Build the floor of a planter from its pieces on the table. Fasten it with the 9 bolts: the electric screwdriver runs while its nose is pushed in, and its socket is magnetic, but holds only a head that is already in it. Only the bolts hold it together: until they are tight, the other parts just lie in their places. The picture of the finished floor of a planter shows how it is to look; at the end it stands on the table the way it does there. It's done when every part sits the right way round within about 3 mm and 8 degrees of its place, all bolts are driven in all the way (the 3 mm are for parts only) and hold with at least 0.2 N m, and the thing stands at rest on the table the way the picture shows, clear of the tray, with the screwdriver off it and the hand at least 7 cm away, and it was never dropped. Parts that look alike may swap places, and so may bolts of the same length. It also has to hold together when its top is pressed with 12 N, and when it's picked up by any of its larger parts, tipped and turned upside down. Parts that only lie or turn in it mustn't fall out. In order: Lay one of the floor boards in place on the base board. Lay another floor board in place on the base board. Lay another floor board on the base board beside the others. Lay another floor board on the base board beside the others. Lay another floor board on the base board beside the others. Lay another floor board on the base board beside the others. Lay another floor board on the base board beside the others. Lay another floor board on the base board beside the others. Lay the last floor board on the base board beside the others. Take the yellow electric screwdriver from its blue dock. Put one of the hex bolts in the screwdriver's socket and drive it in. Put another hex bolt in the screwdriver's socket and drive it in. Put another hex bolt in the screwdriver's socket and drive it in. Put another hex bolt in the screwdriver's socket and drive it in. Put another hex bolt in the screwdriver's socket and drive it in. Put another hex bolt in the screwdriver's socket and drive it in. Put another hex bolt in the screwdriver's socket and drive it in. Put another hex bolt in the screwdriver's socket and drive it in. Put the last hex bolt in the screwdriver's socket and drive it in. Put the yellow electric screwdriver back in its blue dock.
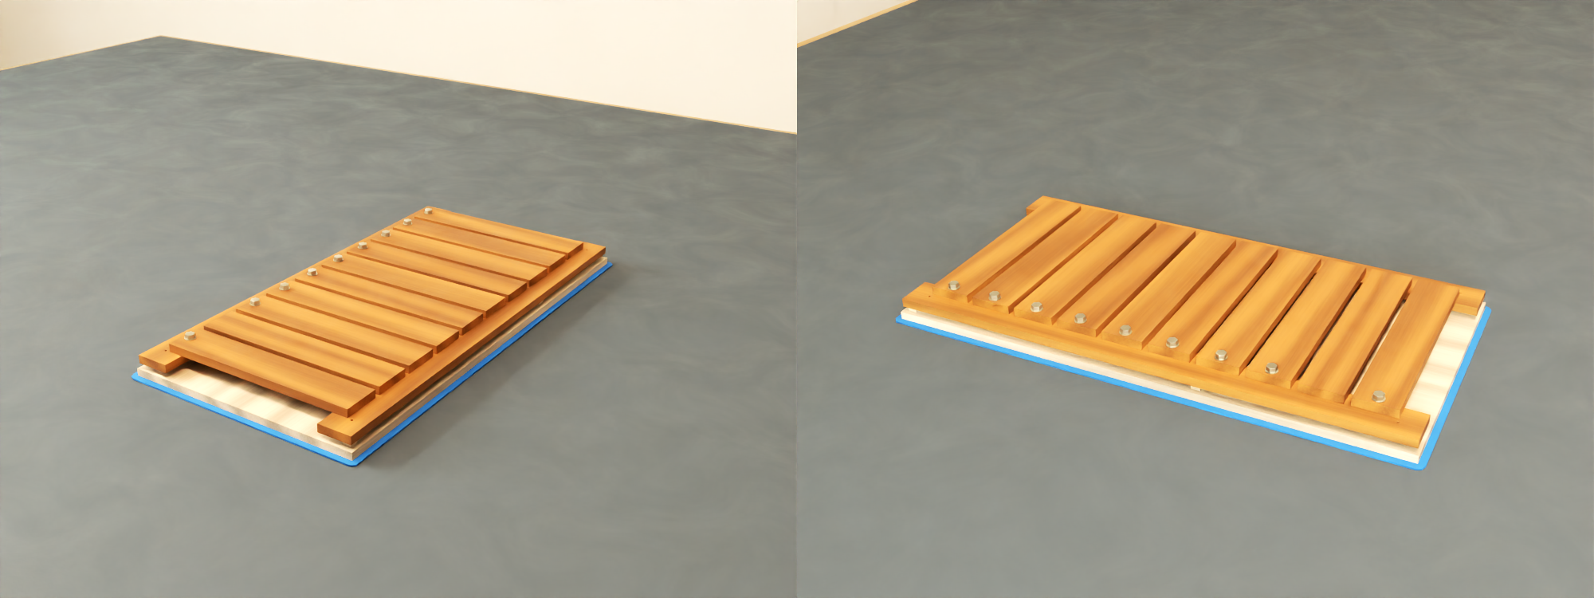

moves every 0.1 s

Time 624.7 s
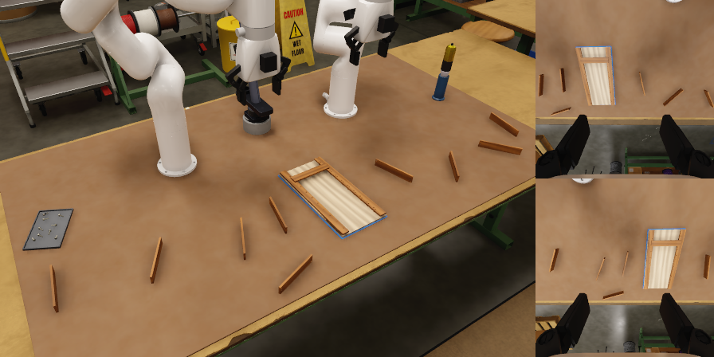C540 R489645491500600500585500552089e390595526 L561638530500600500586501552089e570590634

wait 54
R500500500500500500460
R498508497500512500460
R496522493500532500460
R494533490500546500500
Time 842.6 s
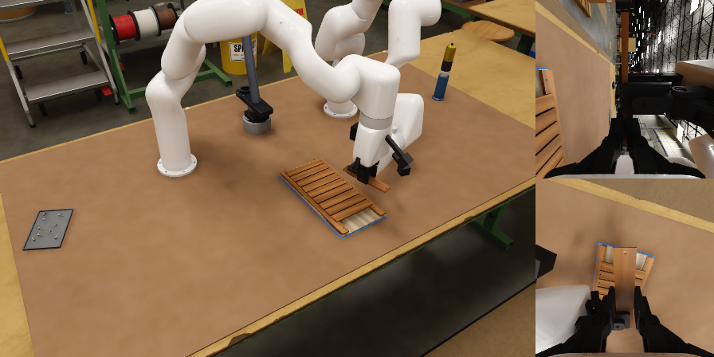C540 R558688469501600500431500428024e465605519 L551691477431500428500400500004e579602579

hold
hold
hold
hold
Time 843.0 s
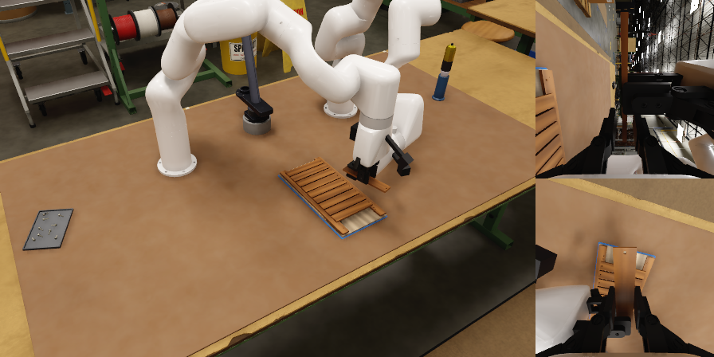C540 R558688469501600500431500428024e465605519 L551691477431500428500400500022e579602579

L502500502
L511499510
L522499521500500500530
L530498529502499501500
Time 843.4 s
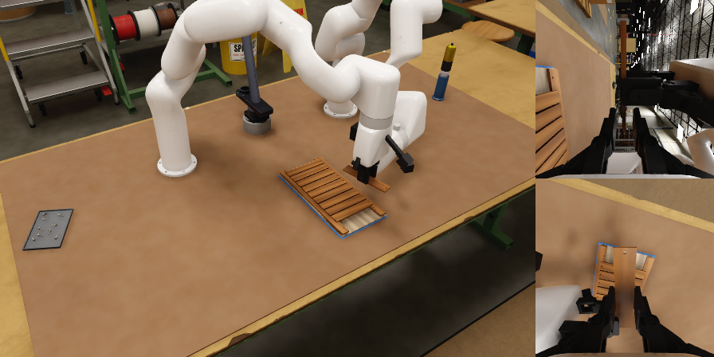C540 R558688469501600500431500428024e465605519 L555691482431500428499400500022e580601581

R500502500500498500500 L531496535505500501500
R500510500502485501500 L532493537510500501500
R500521500505469502500 L532492538517500501500
R499530500507458503500 L531490540524498502500
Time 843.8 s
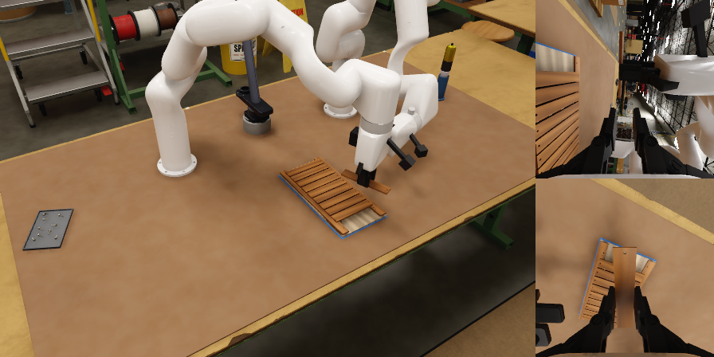C540 R558692469499600503448501415024e466607517 L568689497432510428501401485024e578595593

R500532500509452501500 L530487541527496502500
R501532499510449500500 L528486543529495502500
R501532497511451499500 L527486543528494502500
R502532499511455498500 L530486543528493501500
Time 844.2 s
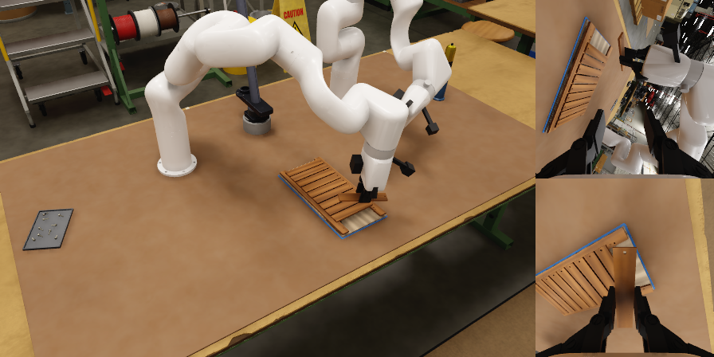C540 R558704469492599511508512401024e472615508 L579684513435532431507412453053e566589614

R501532500510462497500 L530487544528492501500
R500530500507476497500 L533486545528489500500
R499524498503490499500 L532486545528488500500
R500512498 L532484545527487499500
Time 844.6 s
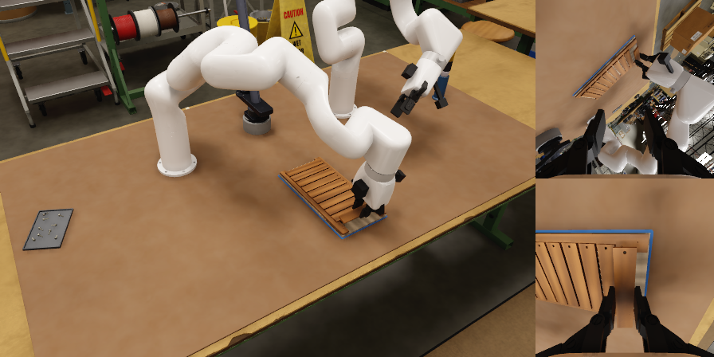C540 R558718469488597519552523417024e475623502 L592678534445559441520440422052e553589629

L532483546526486498500
R500500500 L530486546525486498500
L530487547525484497500
L530487546524483496500
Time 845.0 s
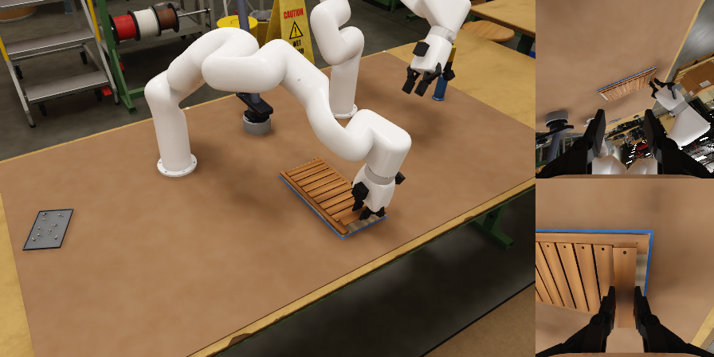C540 R558719469488597519552523418024e476623502 L605672554458579454538470413052e542592634

L531486544523482495500
L532486542522482495500
L533484542521481493500
L533482544520479492500
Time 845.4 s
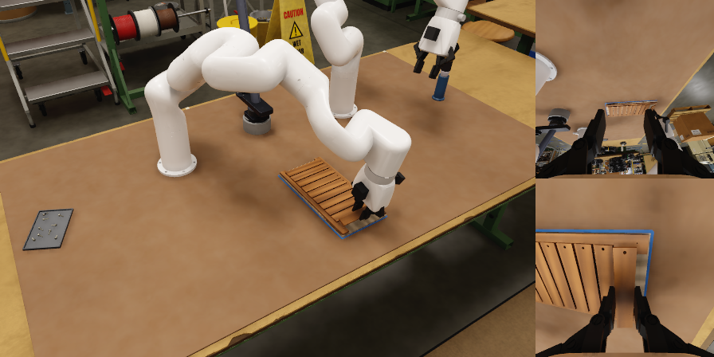C540 R558719469488597519552523418024e475623502 L618666572475593472560492421052e536594631

L530483543518480491500
L530485545516481491500
L531486547514483491500
L531488548512485492500
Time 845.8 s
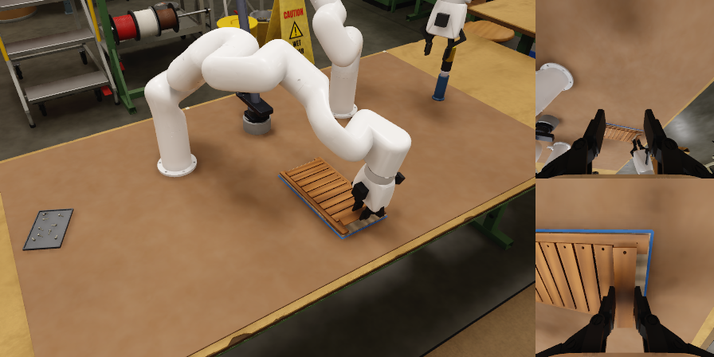C540 R558719469488597519552523418024e475623502 L630660591492599489580500440052e533595628

L531490547510488493500
L531493545507491495500
L532496545505494497500
L531499544503497498500
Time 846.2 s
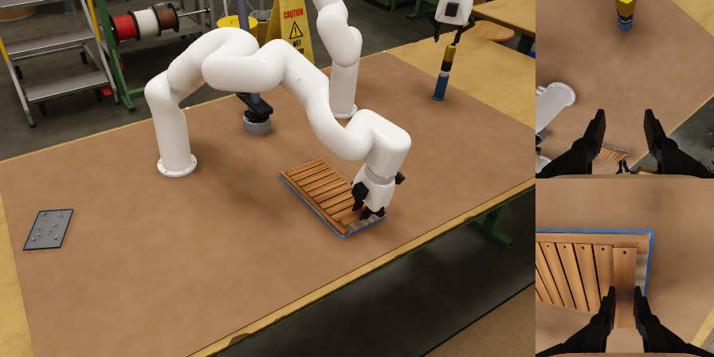C540 R558719469488597519552523418024e475623502 L641657609499600498587500451052e537593624

L531499545
L528499542
L522499534
L513499519
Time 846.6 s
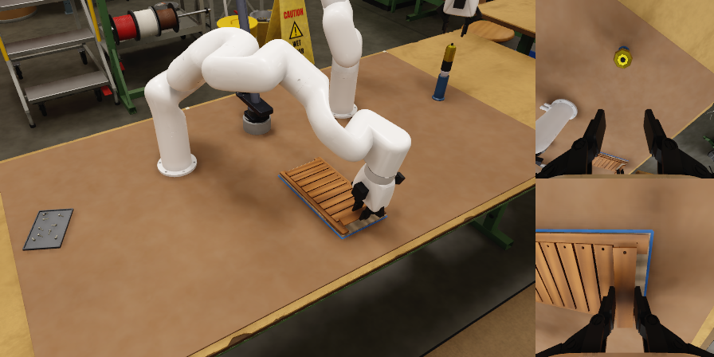C540 R558719469488597519552523418024e475623502 L653656627500600499588500452052e547590623

L505499507
hold
hold
hold
hold
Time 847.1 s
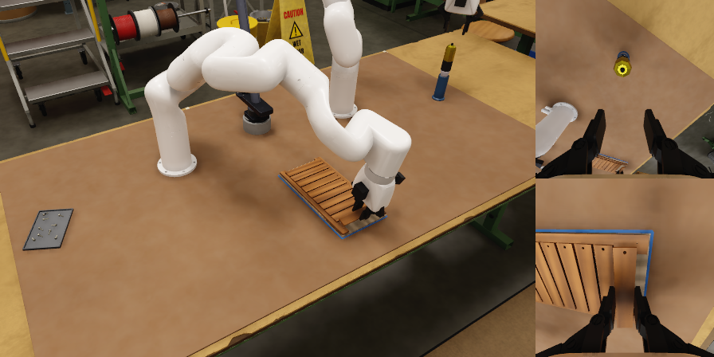C540 R558719469488597519552523418024e476623502 L655656630501600500588499452052e548590623

hold
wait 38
R500501500 L501502502500502500500
R500504500 L505507509500508500500
R500507500499500499500 L509515518500514500500
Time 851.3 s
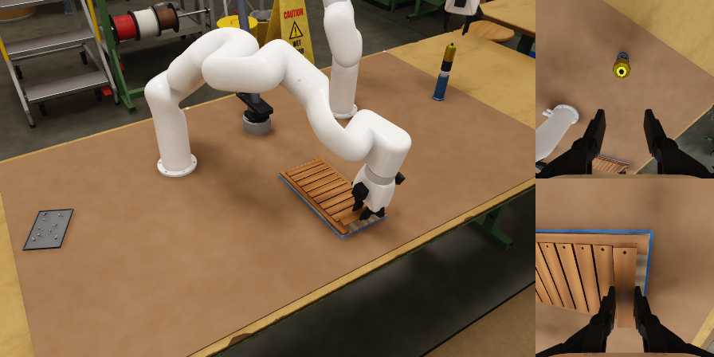C540 R558720469488597519552523418024e476623502 L656657632501600500585499448052e549589623

R500507500 L512523524500519500500
R500504500 L512530526500520500500
L507536517500513500500
R500501500501500500515 L503536507500505500500
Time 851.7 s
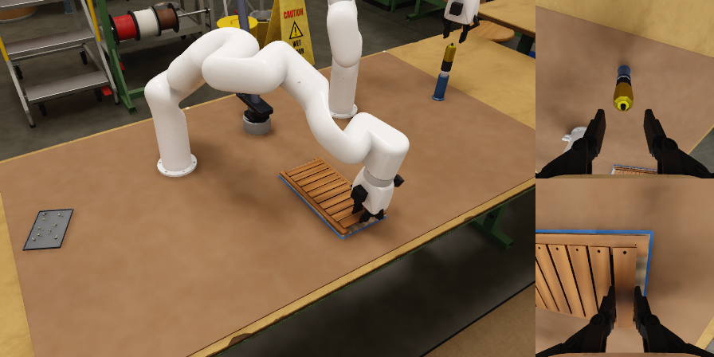C540 R558722469489598518552521417024e476623502 L660669641500600499570500429052e556589624

R500501500501500500507 L501535501
L501532500
L500526500
L500520501500500499460
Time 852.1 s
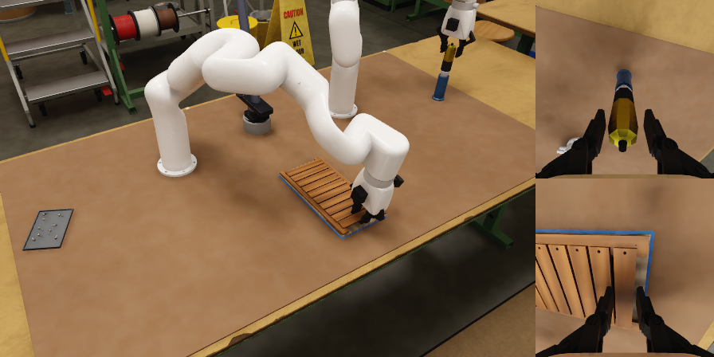C540 R558722469489598519552522418031e476624502 L661683641499600500570500428052e561588623

L500511501500500499460
L500503500500500499460
L500499500500500499460
L499500500500500500465
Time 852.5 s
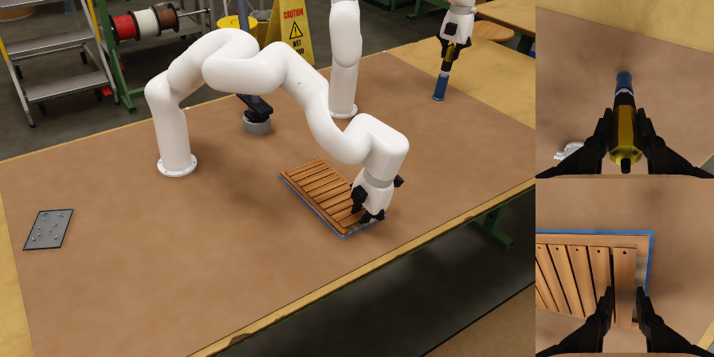C540 R558722469489598519552522418031e476624502 L661685642500600500570499428034e561588623

hold
hold
hold
R500498500
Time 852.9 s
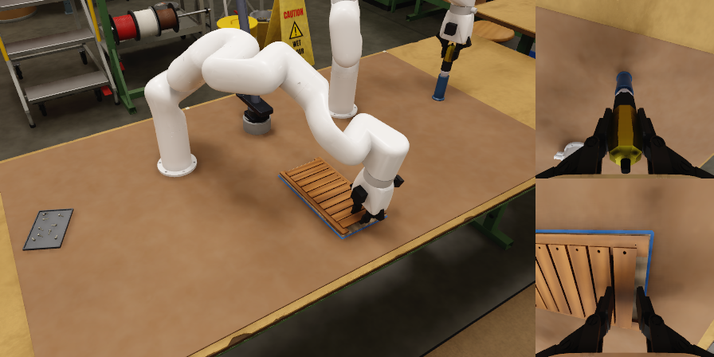C540 R558722469489598519552522418031e476624502 L661685642501600500569499428033e561588623

R500492500
R500487500
R500489500e500496505
hold
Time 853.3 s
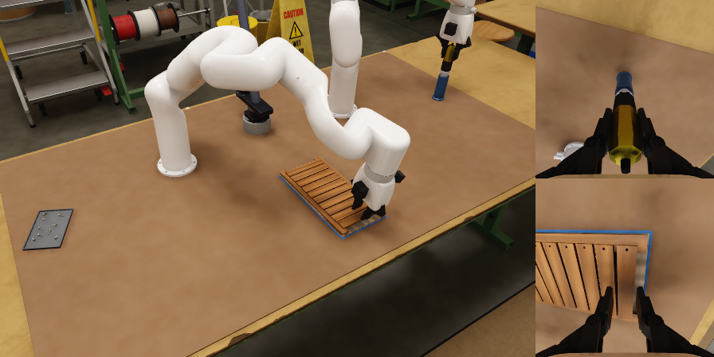C540 R558718468489598519552522417031e475622503 L661685641501600500569499428033e561588623

hold
L500499500
L500494500
L500487501
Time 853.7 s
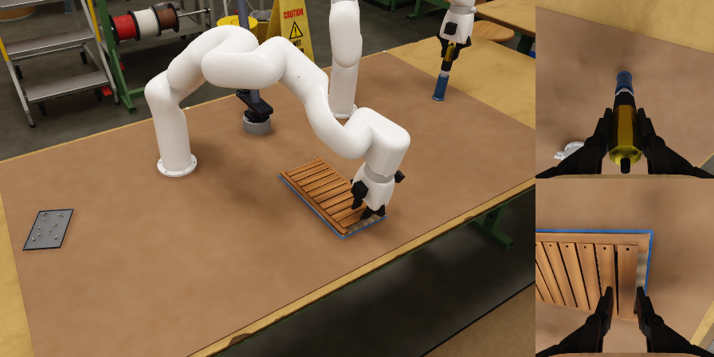C540 R558718469489598519552522418031e475622503 L660684641500600500569499428033e561588623

L500477500
L501469499
L502465499
L501465500
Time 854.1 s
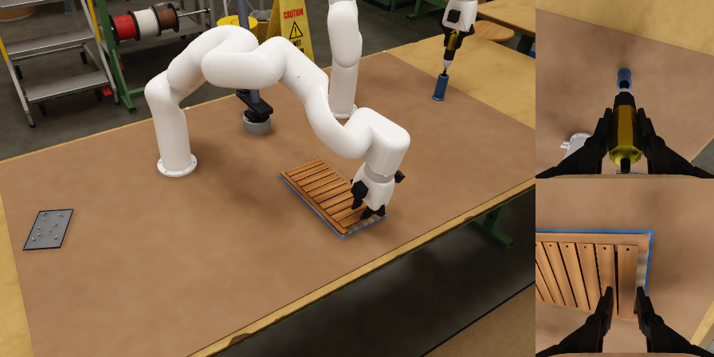C540 R558718469489598519552522418031e475622503 L660672641500600500569499428033e557589624

L501464500
L500463500
L501464501
L502468502
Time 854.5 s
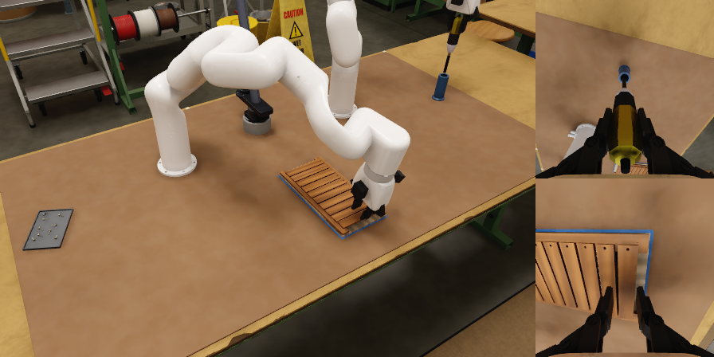C540 R558718469489598519552522418031e475622503 L660659642501600500569499428033e555589624

L502481501
hold
hold
hold
hold
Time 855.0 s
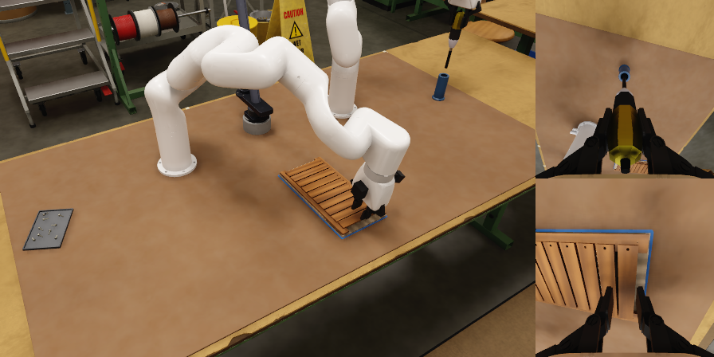C540 R558718469489598519552522418031e475622503 L661655642500600499569499428033e555589624

hold
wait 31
R502500502498500500476
R508501506494500497500
R514501511491499494500
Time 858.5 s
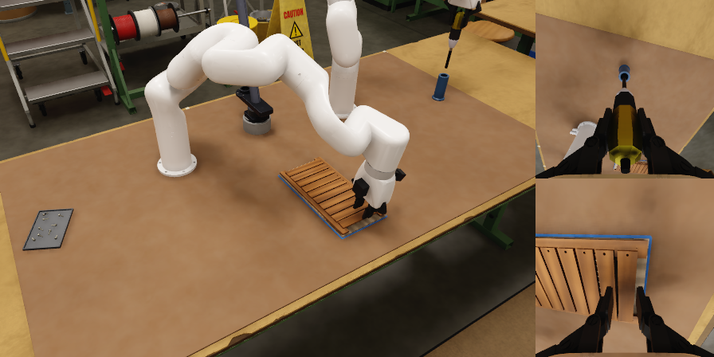C540 R560718471492599514553516417029e475621505 L661655642500600499569499428033e555589624

R517501511489500493500
R516502510489500494500
R512503508492500495500
R506505504495500497500
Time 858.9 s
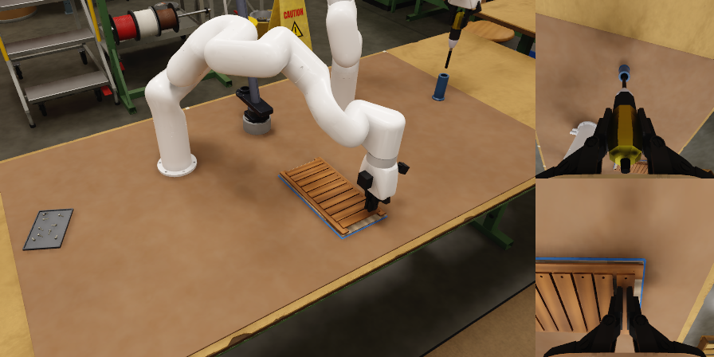C540 R566719474499600501554501416005e475617511 L661655642500600499569499428033e555589624

R501505499
R500506502
R499504502
R498501502
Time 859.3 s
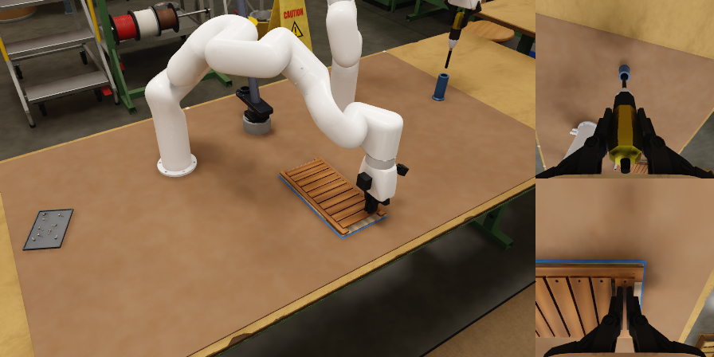C540 R566721474500600500554500416004e475617511 L661655642500600499569499428033e555589624

R497500502
hold
hold
R500499499500500500526
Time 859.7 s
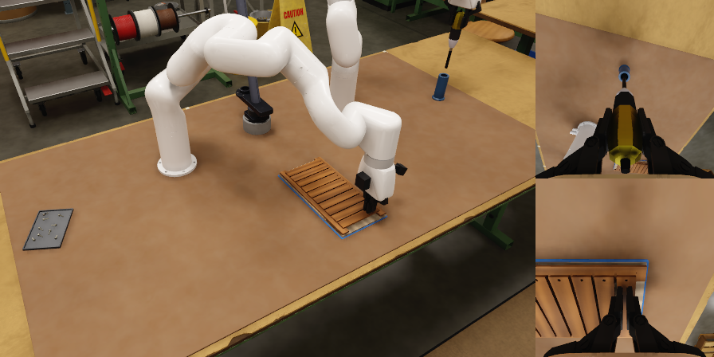C540 R565721475500600500554500416005e475617512 L661655642500600499569499428033e555589624

R499496498
R496493496
R490492492
R484495489
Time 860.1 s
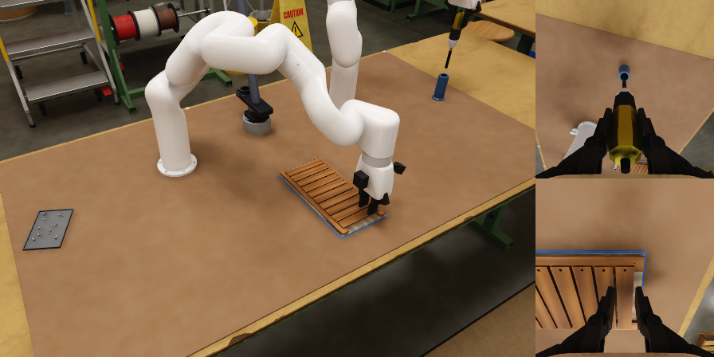C540 R562719473500600500554500416031e473615511 L661655642500600499569499428033e555589624

R482496488
R486496491
R492497495
R497500499500500500500
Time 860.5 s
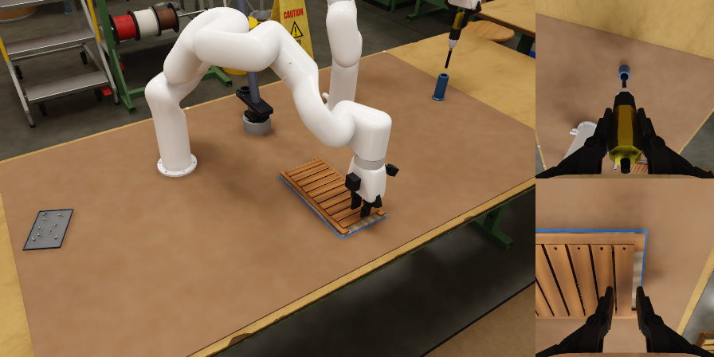C540 R557717469500600500554500416031e470612510 L661655642500600499569499428033e555589624

R500500500
hold
hold
hold
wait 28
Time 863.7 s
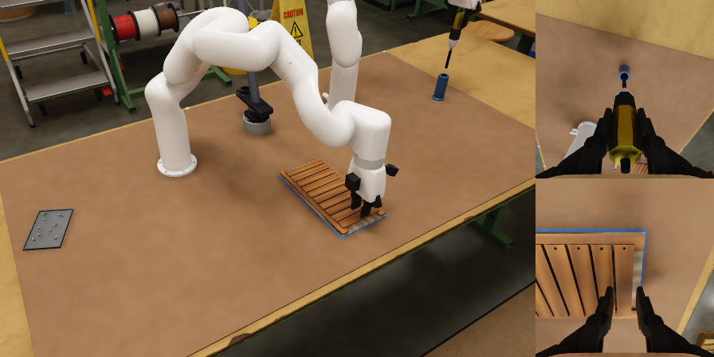C540 R557717469500600500553500415031e470612511 L661655642500600499569499428033e555589624

R499500500500501500478 L500499499500501500500
R487499494500508500500 L493499485500510500500
R471497487500518500500 L484500467500521500500e480502500
R457496480500527500500 L478499453500529500500
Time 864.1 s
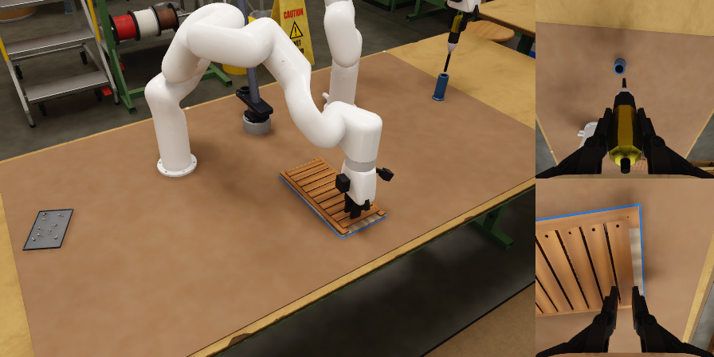C540 R549717465500600499538499407015e467609511 L657655632501600500553499415033e551589624

R453497481500529500500 L476499454500530500500
R450497481500531500500 L476498452500531500500
R446494478500532500500 L476497448500532500500
R445495478500532500500 L476498449500532500500
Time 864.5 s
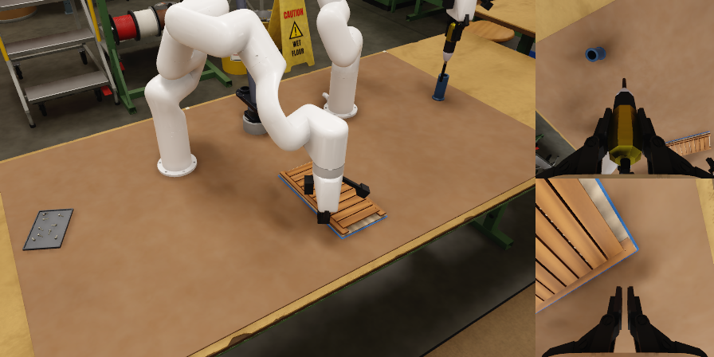C540 R528715457500600499493500400007e457601513 L647655612501600500510500400033e542592627

R445498479500532500500 L476498450500532500500
R447499479500531500500 L477500452500530501500
R448497479500531500500 L476501450500531501500
R449497482501531500500 L477501452500530500500
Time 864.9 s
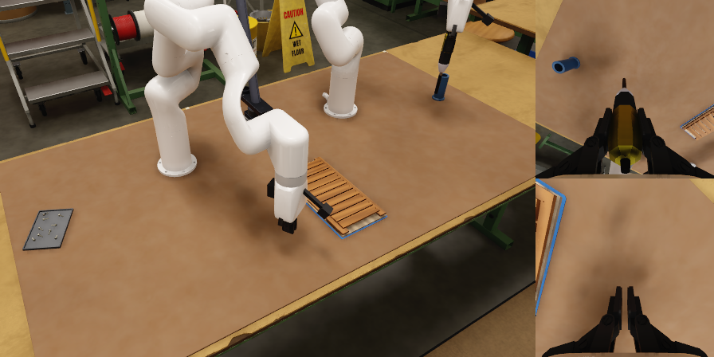C540 R506714448501600499450500414007e448596514 L637655591500600500465500406033e538593632

R448498485501531500500 L477500449499531500500
R445498487500531501500 L477501448500532500500
R445498490500530501500 L477501450500532500500
R447497492500530500500 L476501451500530500500
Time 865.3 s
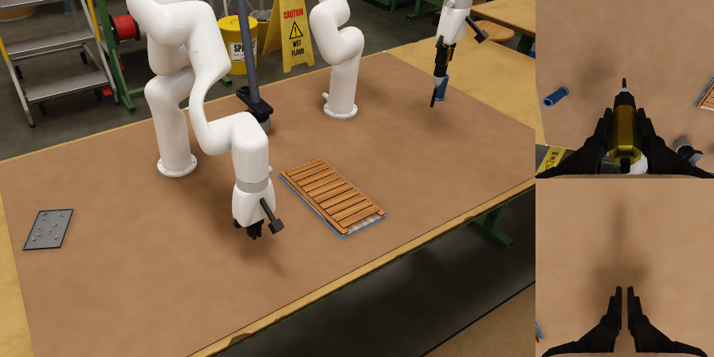C540 R483713443500600500417500445007e439593516 L627656569500600500427500432033e541593634

R446496494500530500500 L475501450499530500500
R445496498500529500500 L473500450500531500500
R444496500500528500500 L474498453500531500500
R442498501500528500500 L472498452500531501500
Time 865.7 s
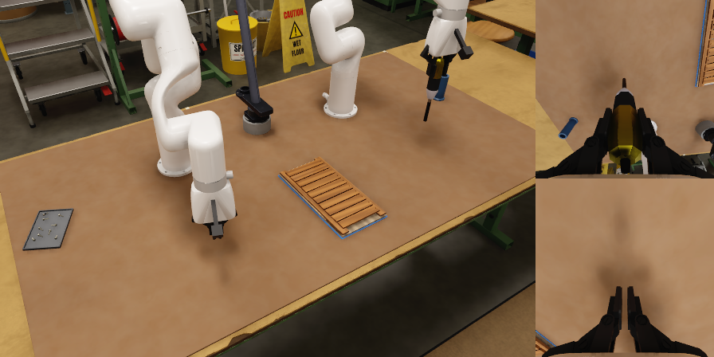C540 R462712442501600500402500480007e427590520 L618656551501600500406501466033e548591632

R445499502500527500500 L473499453500529501500
R443498505501527501500 L471500453499530500500
R445495507501526501500 L470501454499529500500
R447495509500525500500 L468500457500528500500
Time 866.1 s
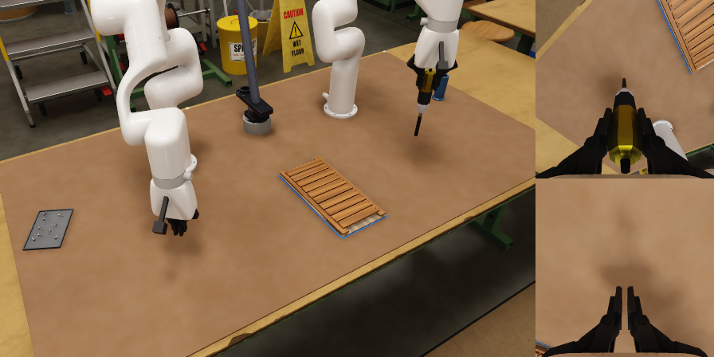C540 R436710444500600500403500523007e417589526 L604657529500600500401500514033e555589625

R446497511500525500500e475501520 L463499458500527500500
R447497511500524501500 L460498461499526500500
R444496511500524501500 L458499463500526500500
R446496512500524500500 L457499466500525500500
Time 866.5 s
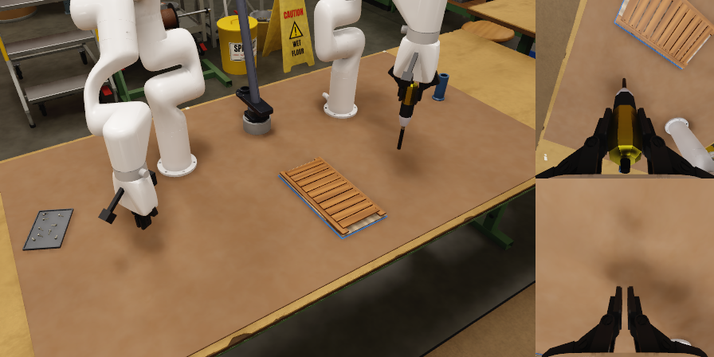C540 R413709448500600499417501556007e408589535 L587657512500600500414500550033e559588616

R449497513501523500500 L456499469500522500500
R448498515501523501500 L454501472500521500500
R445498514500524501500 L450502473500521500500
R447498514500523500500 L451500477499519500500
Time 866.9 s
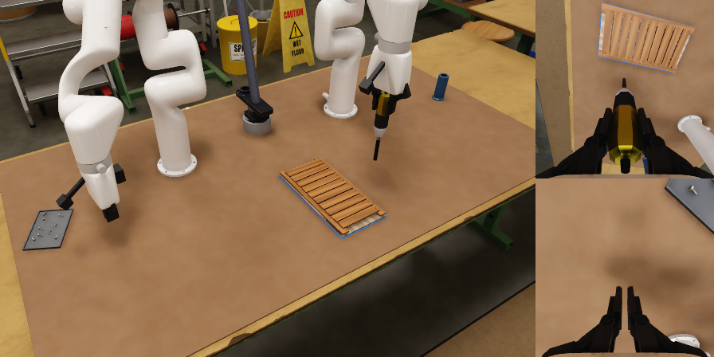C540 R390708454500600499441501581007e406590541 L567658500500600500433500575033e561589608

R446497515500524500500 L450499479500518500500
R447497514500524500500 L451499481500517500500
R444496512501524501500 L451499481500517500500
R447497511501522501500 L451499483500516500500
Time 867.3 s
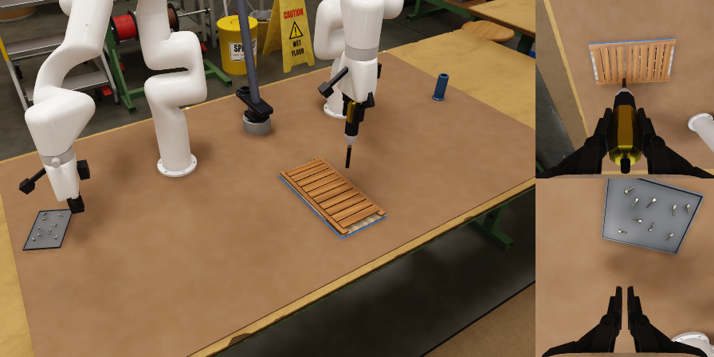C540 R367706459500600500472500596007e407590540 L546658492501600500454500589033e562591598

R450498511500521500500 L449500485500516500500
R464500509500515500500 L446500485500516501500
R487500503500506501500 L448499484500515500500
L449499482500515500500
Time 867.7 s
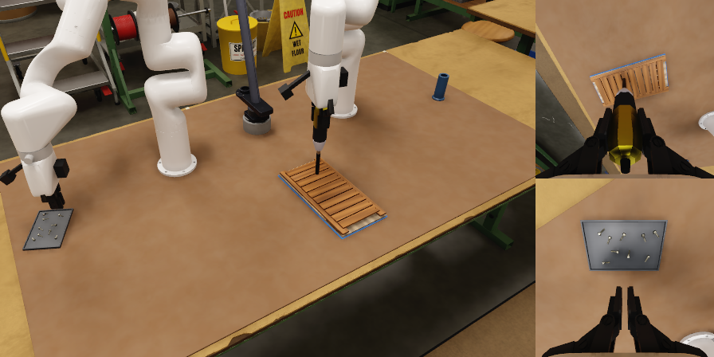C540 R355706462500600500490500600007e408589534 L524658485501600501475499597033e560595587

L447501484500516500500
R501500499 L450500483500515500500
L455500484500514500500
L471500489499509500500
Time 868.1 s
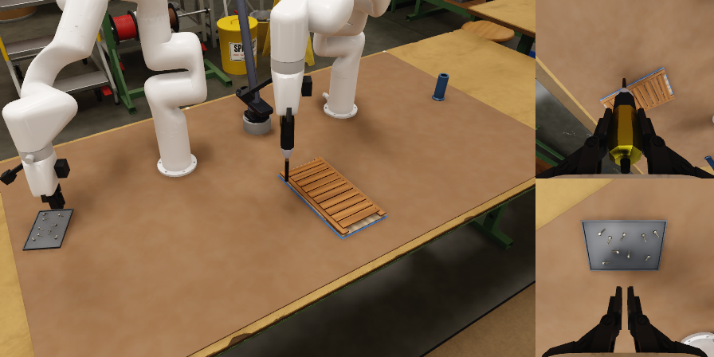C540 R356706462499600500490500600007e408589535 L504659478501600502497499600033e554605572

L488499495
L499497498499500501500
hold
L500499500
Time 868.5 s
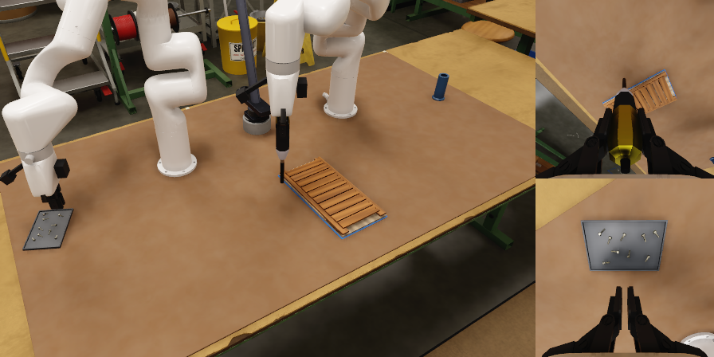C540 R356706462499600500490500600007e408589535 L503659478501600501498499600033e552606571

hold
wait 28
R500500500500499500500
R498501500500488500500
R495504500500471500500e497500495
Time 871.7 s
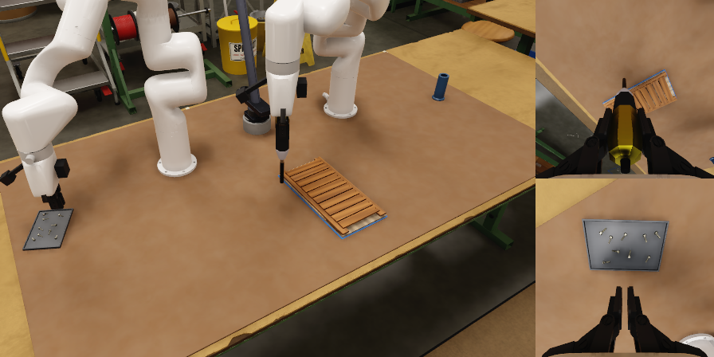C540 R355706462499600500483500599007e408589534 L503658478501600501498499600033e552606571

R493505500500459500500
R493506501500454500500
R493506501500452500500
R493507501500451500500
